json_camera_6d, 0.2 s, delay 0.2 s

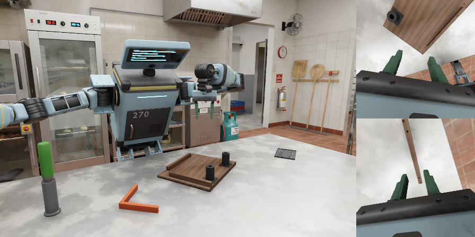R -669 209 684, 2 98 19, -98 5 -18, 35. L 124 -11 1056, 2 98 19, -99 -1 13, 58. Base. Camera 421, -1 -98 -19
{"right": {"position": [-0.669, 0.209, 0.684], "rotation": [0.183, 0.186, -0.965, -0.983, 0.050, -0.177], "gripper": 0.035}, "left": {"position": [0.124, -0.011, 1.056], "rotation": [-0.130, 0.189, -0.973, -0.991, -0.009, 0.130], "gripper": 0.058}, "base": [0.000, 0.000, 0.000]}

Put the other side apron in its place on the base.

{"right": {"position": [-0.669, 0.216, 0.685], "rotation": [0.183, 0.186, -0.965, -0.983, 0.049, -0.177], "gripper": 0.035}, "left": {"position": [0.124, -0.011, 1.056], "rotation": [-0.130, 0.189, -0.973, -0.991, -0.009, 0.130], "gripper": 0.058}, "base": [0.000, 0.000, 0.000]}
